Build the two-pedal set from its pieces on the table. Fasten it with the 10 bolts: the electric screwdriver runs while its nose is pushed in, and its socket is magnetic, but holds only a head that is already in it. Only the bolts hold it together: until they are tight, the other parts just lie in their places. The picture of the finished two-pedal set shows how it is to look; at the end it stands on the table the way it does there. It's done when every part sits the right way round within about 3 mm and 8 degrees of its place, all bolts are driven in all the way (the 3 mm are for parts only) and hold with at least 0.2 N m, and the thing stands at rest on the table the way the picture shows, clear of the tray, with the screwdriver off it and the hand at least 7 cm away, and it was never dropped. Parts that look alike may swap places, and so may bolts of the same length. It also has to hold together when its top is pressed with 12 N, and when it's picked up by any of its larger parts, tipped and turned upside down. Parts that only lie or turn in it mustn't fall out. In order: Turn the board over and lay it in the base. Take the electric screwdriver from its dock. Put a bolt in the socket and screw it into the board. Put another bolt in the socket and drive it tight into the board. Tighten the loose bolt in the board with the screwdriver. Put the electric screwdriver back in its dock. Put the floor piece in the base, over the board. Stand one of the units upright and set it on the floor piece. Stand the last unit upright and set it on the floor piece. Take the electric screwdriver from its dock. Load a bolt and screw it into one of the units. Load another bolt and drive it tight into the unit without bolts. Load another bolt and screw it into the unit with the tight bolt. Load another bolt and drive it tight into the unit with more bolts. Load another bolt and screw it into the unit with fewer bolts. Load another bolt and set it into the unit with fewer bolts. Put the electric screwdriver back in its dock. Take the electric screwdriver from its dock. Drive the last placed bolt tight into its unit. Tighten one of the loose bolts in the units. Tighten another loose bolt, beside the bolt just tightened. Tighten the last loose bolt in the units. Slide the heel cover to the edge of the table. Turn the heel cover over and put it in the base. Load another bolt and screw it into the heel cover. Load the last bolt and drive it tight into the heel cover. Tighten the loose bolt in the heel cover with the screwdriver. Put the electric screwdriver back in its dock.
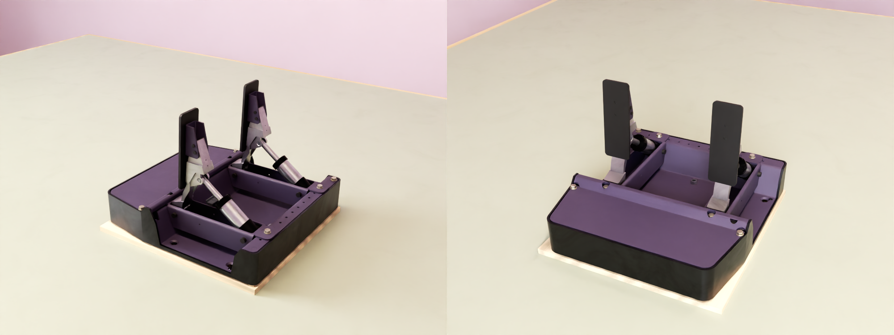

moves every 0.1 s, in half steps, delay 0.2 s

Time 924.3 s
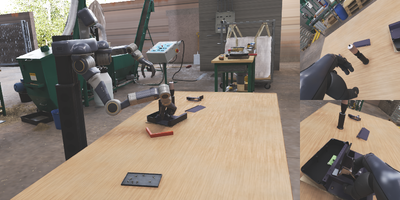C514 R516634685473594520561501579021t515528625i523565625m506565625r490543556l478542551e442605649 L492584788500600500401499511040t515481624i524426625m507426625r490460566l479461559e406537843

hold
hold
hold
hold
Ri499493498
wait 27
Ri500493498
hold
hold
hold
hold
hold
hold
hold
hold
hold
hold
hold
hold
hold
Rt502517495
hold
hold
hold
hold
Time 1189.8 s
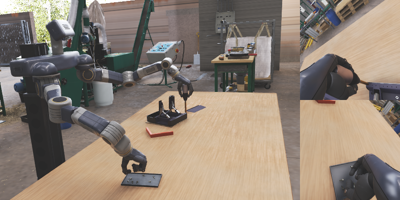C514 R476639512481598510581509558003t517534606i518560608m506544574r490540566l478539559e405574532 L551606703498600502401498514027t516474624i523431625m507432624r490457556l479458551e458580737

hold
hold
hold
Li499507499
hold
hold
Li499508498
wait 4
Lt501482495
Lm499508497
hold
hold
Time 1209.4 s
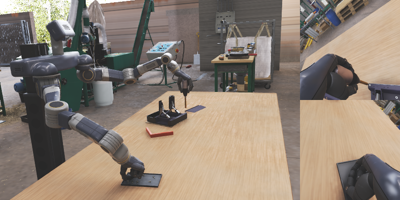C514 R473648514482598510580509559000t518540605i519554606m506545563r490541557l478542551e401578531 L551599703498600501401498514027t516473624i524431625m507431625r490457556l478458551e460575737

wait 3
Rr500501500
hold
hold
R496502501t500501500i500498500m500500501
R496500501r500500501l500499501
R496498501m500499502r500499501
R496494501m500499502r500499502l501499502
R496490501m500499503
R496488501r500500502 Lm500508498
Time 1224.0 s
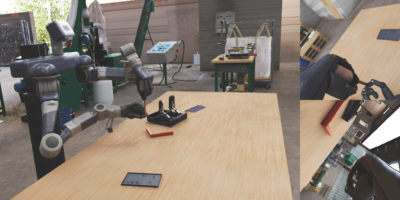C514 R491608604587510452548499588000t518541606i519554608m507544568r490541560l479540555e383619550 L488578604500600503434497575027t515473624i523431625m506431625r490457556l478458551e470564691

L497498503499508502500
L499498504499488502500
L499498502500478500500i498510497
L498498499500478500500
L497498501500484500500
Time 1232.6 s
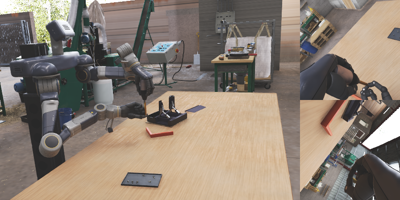C514 R491608604587510452548499588000t518540607i519553608m507544568r490541560l479540555e382619551 L489578605499600502415498552027t515473624i523431625m506431625r490457556l478458551e469561688

L495498502500536500500
L496498501500536500500
Rt499502498 L496498501500530500500
L497498503500518500500
L499500504498496499500
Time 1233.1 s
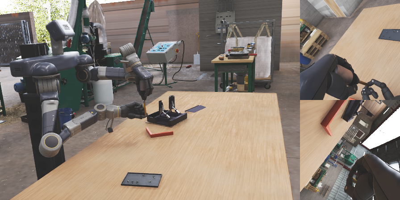C514 R491608604587510452548499588000t519540607i519553608m507544568r490541560l479540555e382619551 L488578605499600503430497572027t515473624i523431625m506431625r490457556l478458551e470564691

L499500504500476500500e501490498
L499500504500466500500
L501498503500462500500
L500498500500462500500
L498500499500466500500
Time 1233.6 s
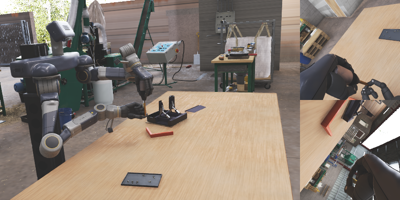C514 R491608604587510452548499588000t519540606i519553608m507544568r490541560l479540555e383620551 L488578605499600503423498564027t515473624i523431625m506431625r490457556l478458551e470562691

L498500499501476498500
hold
L497498501502510501500
L497500501502530501500
L497500501500538500500e504510525
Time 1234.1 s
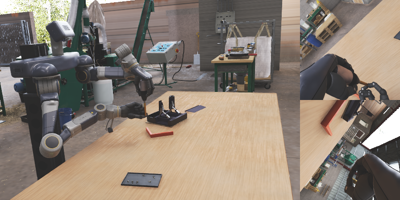C514 R491608604587510452548499588000t518540606i519553608m507544568r490541560l479540555e383619551 L489578604499600502410498544027t515473624i523431625m506431625r490457556l478458551e469561686

L497498503498538499500
L496498505498530499500
L497498503500516500500
L499498502500496500500
L499498502500482500500
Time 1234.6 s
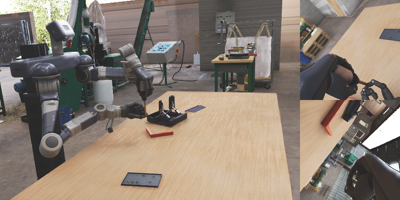C514 R491608604587510452548499588000t518540606i519553608m507544568r490541560l479540555e382619551 L489579605499600503426497567027t515473624i523431625m506431625r490457556l478458551e470563691

L497498501500478500500
Rt499502500 L497498501500482500500
L497496501500490500500
L497492503
Rt500502499 L497488503
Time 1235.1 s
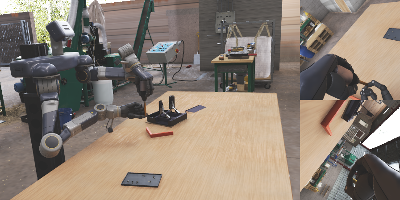C514 R491608604587510452548499588000t518540606i519553608m507544568r490541560l479540555e382619551 L489578605498600503419497558027t515473624i523431625m506431625r490457556l478458551e470562689

L497486501
L499484502
L504482501
L511480499
L517482500
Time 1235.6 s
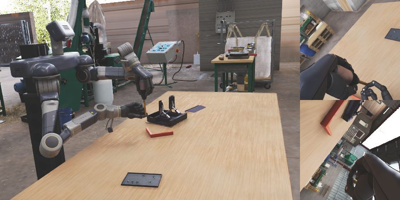C514 R491608604587510452548499588000t518541606i519553608m507544568r490541560l479540555e382619551 L489576605498600503418497557027t515474624i523431625m506431625r490457556l478458551e469560688

L519484500
L490502503
hold
hold
hold
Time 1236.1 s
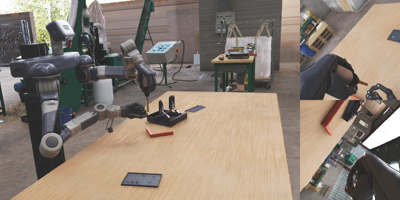C514 R491608604587510452548499588000t518541606i519553607m507544568r490541560l479540555e382619551 L490575604498600503418497558027t515474624i523431625m506431625r490457556l478458551e469560688

hold
L497496501
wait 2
L502494501
L513488500
L520484498
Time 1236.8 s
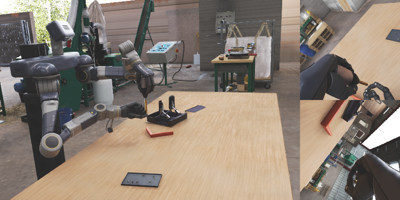C514 R491608604587510452548499588000t518541606i519553607m507544568r490541560l479540555e382619551 L490574604498600503418497557027t515474624i523431625m506431625r490457556l478458551e469560687

L513488500
L502494501
hold
hold
hold
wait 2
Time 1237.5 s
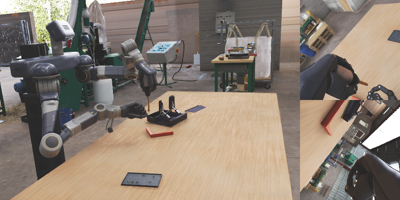C514 R491608604587510452548499588000t518541606i519553607m507544568r490541560l479540555e382619551 L493573604498600503418497557027t515474624i523431625m506431625r490457556l478458551e469558687

hold
hold
hold
hold
hold
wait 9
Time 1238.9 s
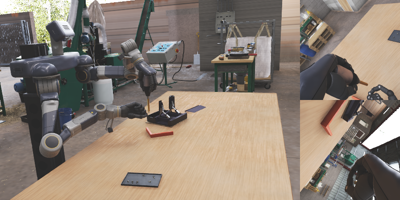C514 R491608604587510452548499588000t518541606i519553607m507544568r490541560l479540555e382619551 L493573604498600503418497557027t515474624i523431625m506431625r490457556l478458551e469558687

hold
hold
hold
hold
hold
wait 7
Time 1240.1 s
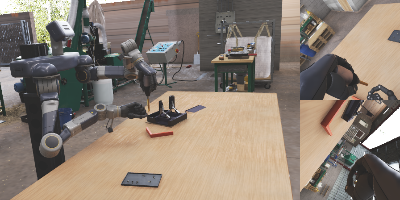C514 R491608604587510452548499588000t518541606i519553607m507544568r490541560l479540555e382619551 L493573604498600503418497557027t515474624i523431625m506431625r490457556l478458551e469558687

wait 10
R498498499502500501500
R494502481506502506500t500500499i500500499m500500502r500500502l500500501
R491508459514506515500t500497500i500503500m500501503r500499504l500499502
R489514435521510524500t500494501i499506501m500501504r500499505l500498503
R484518418527512531500m500501503r500499504l500499503
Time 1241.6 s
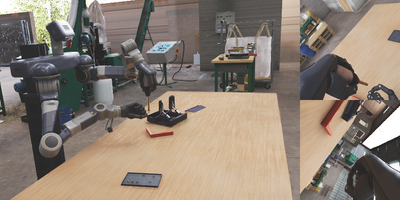C514 R490609601586515452549498587000t518541605i519553607m507544569r490541561l479540555e381617548 L493573604498600503418497557027t515474624i523431625m506431625r490457556l478458551e469558687

R483522409533514535500t500495501i499504501r500500502
R484524406534514537500i500502500m500500502 L499496504
R483528401534514537500l500500501 L499498515500504500500
R482530399534516537500 L502502530500508500500
R483526403534516537500m500499501 L503510558500516500500
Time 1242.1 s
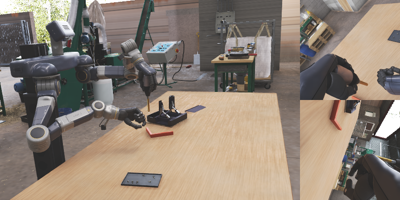C514 R486616577570553452561492579002t518534607i518559608m507545573r490540566l479539558e374598532 L493573604499600503418497558027t515473624i523431625m506431625r490457556l478458551e469559688

R484522406534514537500l500501501 L505514584500522500500e507534585
R486522404532514536500e494426481 L505518601500526500500
R488524401532516536500 L506518606499528502500
R485528402536514538500 L506518606499530502500
R486528400536514536500 L508516606500532500500i500509498e478544590
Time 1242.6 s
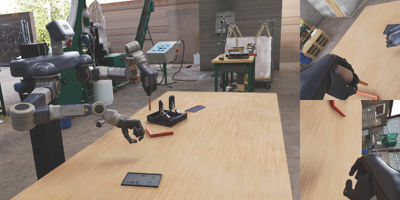C514 R481625550539585465574494567002t518534607i519559608m507544574r490540566l478539560e370575524 L495577624499600503430497572027t515474624i523431625m506431625r490457556l478458551e470569709

R485530402536514536500 L508518604500530500500
R486530404534514537500 L509516603499528502500
R488526413529514533500 L507514596499528502500
R489522420526512528500 L507514589500526500500e471524553
R490520431521510524500 L505514582500522500500
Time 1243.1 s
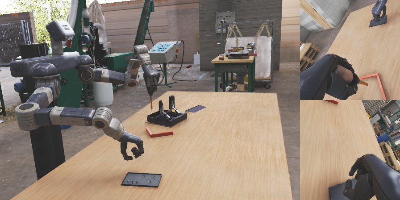C514 R477633525507599490582500557002t518534607i519559608m507544574r490540566l478539560e377577525 L497582649500600503451498587027t515474624i524431625m506431625r490457556l478458551e464578727

R491516446516508520500 L504512573502520501500
R491512452513508517500 L504510567502520501500
R492510463511506512500 L506510570500520500500
L508514581500522500500e477508530
R495500496499502502500 L507518583500522500500t502481495i498509498e474494540
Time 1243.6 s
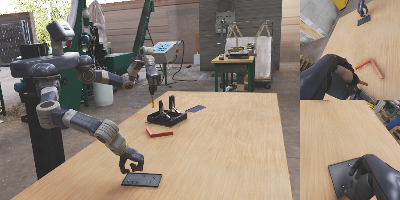C514 R474638509485598510586508550002t518534607i519559608m507544574r490540566l478539560e397577529 L499586671500600503470497595027t515474624i524431625m506431625r490457556l478458551e456584738

L503522565499518502500e475492536
L501530540500512500500
L500542517
L499544504
L497534501
